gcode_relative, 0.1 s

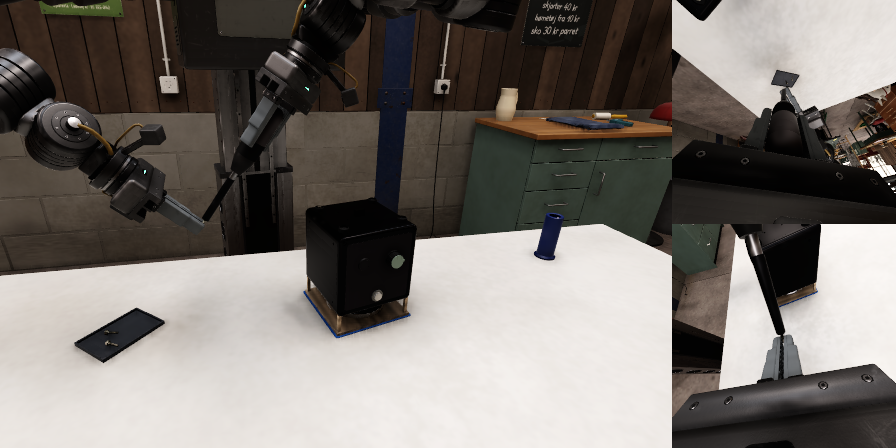R 399 -211 194, 3 71 -70, 99 -9 -5, 3. L 415 -106 327, -8 -57 -82, 71 -61 35, 35. Base. Camera 1010 -241 447, -83 38 -40, 41 91 2

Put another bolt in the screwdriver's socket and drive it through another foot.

T1 G91 G1 X0.0 Y0.5 Z-0.5 A0.0 B0.0 C0.0 S16.7
T2 G91 G1 X0.0 Y0.0 Z0.0 A0.0 B0.0 C0.0 S0.2
